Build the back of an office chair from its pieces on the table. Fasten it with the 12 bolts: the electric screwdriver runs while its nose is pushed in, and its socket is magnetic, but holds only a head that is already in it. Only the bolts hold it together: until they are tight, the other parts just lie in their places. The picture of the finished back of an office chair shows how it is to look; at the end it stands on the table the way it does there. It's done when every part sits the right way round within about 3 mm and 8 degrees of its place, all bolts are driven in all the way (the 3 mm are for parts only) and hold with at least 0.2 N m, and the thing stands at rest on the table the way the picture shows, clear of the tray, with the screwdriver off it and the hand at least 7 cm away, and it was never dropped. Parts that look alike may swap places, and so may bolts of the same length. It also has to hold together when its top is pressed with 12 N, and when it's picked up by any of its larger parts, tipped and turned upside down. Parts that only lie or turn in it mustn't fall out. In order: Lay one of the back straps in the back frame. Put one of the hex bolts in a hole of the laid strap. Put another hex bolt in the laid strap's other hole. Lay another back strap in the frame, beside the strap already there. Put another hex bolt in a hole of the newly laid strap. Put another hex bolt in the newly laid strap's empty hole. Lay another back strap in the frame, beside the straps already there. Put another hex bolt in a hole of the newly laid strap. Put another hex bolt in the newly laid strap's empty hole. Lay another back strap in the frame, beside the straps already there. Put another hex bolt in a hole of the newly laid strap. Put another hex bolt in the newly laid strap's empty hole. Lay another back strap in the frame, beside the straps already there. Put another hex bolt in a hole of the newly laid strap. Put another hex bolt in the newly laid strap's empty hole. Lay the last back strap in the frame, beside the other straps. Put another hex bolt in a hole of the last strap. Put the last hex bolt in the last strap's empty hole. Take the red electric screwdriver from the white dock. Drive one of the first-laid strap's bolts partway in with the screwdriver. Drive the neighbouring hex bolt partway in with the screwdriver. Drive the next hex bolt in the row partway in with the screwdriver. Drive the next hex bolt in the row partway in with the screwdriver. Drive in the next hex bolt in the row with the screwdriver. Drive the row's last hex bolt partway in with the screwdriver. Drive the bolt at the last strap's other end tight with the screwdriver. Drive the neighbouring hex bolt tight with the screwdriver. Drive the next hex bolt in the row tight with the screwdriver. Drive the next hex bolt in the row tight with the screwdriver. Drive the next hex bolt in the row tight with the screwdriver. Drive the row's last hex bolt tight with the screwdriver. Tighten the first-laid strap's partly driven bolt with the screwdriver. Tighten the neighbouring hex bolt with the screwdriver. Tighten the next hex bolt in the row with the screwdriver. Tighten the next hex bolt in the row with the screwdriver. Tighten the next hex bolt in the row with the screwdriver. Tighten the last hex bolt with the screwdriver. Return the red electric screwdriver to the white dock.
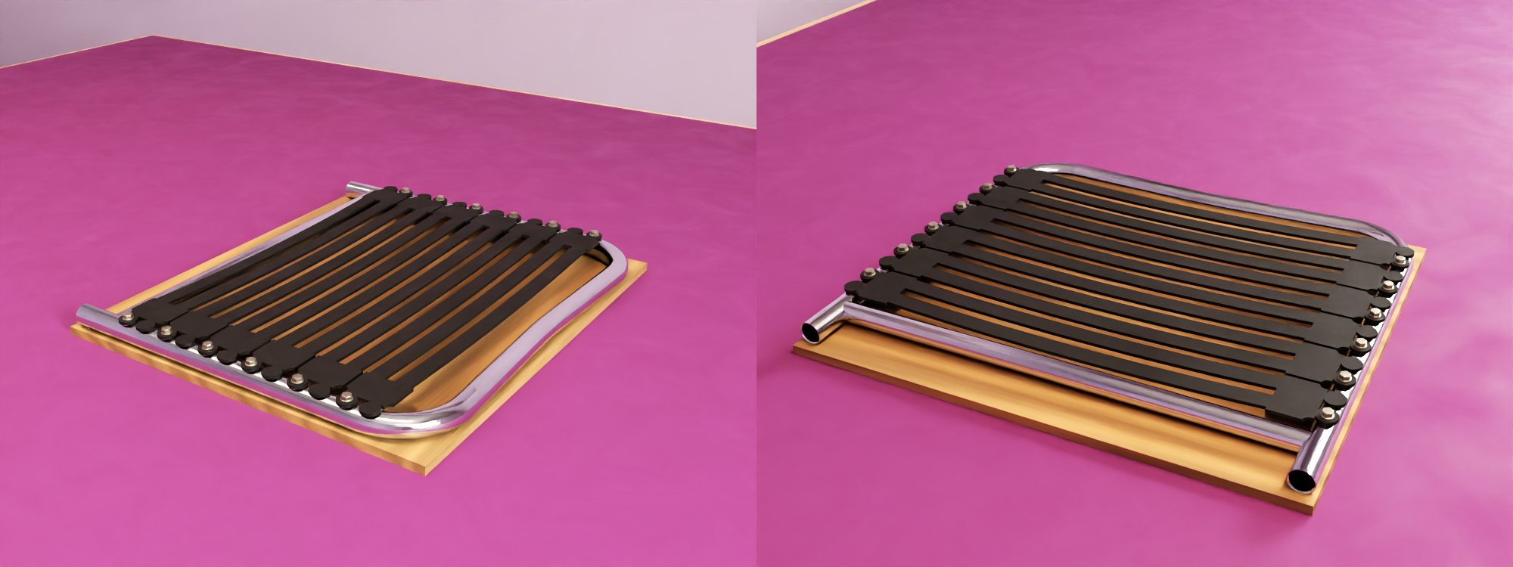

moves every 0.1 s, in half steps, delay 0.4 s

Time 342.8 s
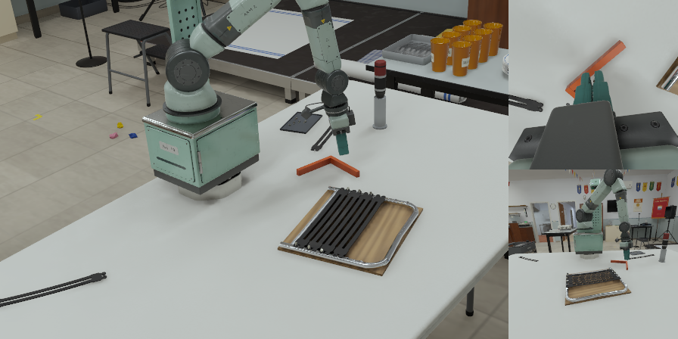C528 R550736702509600500492501400006e519600696

R485500393510552516500
R483500395510552516500
R482502398512550514500
R482502396514552512500
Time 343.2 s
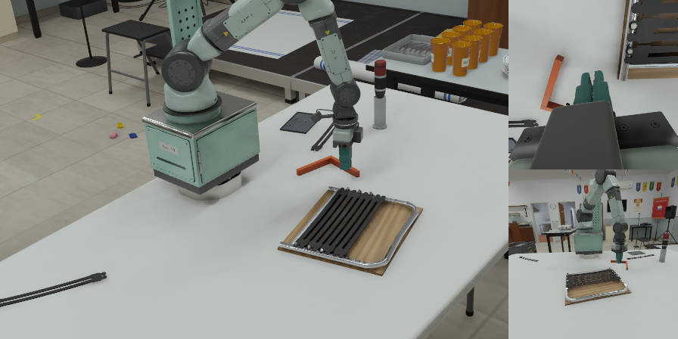C528 R548735679497600502456501410006e518602675

R478502398514552512500
R478502400515552510500
R478502402517552508500
R478500402517552507500
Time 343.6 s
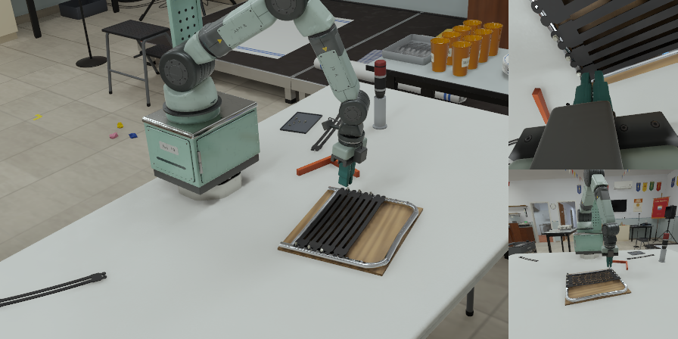C528 R544736657488598514426501433006e512607655

R477500404518550505500
R474504399518554503500
R474506401520554501500
R476508402520552499500
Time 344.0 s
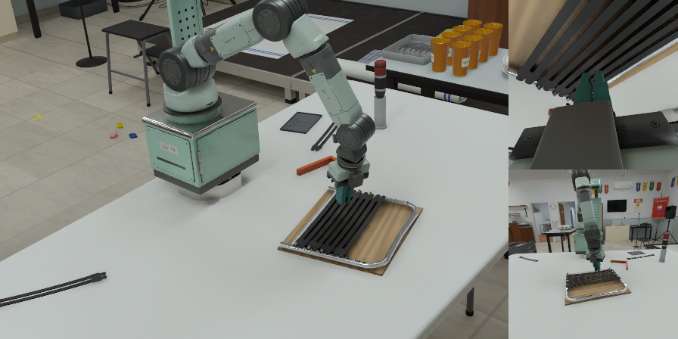C528 R540736636490595530406500466006e505613639

R473508403519552497500
R471510405519554497500
R476512416517548496500
R480516428513540496500
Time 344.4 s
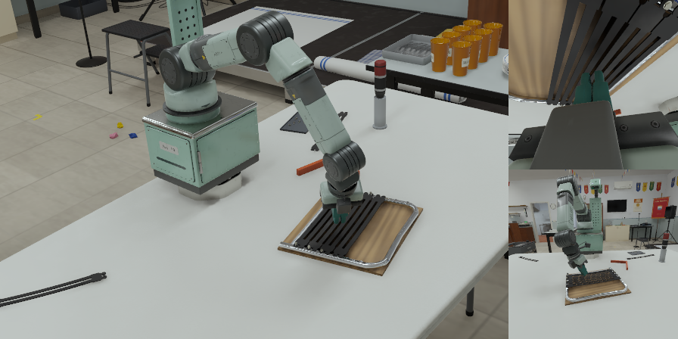C528 R535736615502590544400501504006e494623625

R485518447509530495500
R489516466505518497500
R493514481502510498500
R497508492
